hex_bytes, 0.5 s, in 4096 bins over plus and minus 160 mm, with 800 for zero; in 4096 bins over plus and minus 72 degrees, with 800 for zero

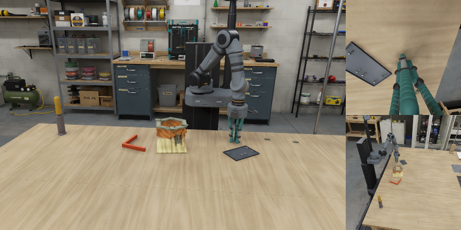R 332 581 1256, 0 100 0, -54 0 84, 20. Base. Camera 595, 0 33 94, 100 0 0

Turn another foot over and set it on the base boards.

96186459480780290CE3F800800800
